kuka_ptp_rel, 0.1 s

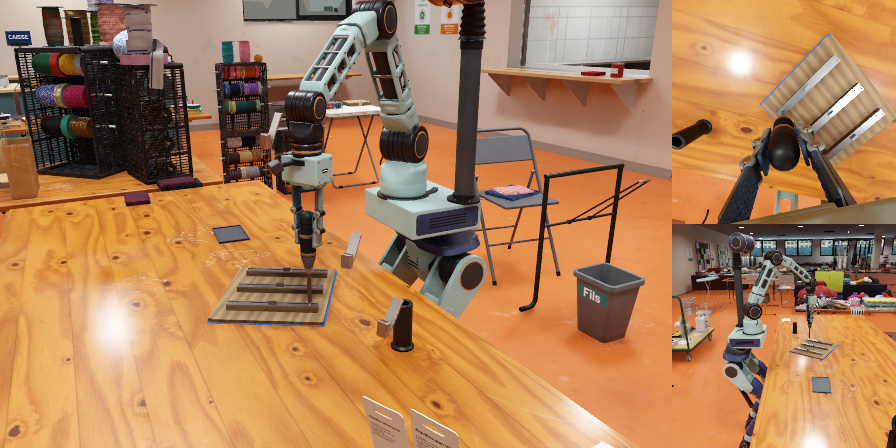R joints -30 22 4 103 -3 56 6, 428 259 192, 1 -1 -100, 50 -87 1, 35. Torso joints 304. Base. Camera 881 1400 620, -39 -86 -31, -91 42 -2

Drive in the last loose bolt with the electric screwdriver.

PTP_REL {A1 0.08, A2 0.10, A3 -0.02, A4 0.14, A5 0.00, A6 -0.23, A7 -0.10}
GRIP(25.5)
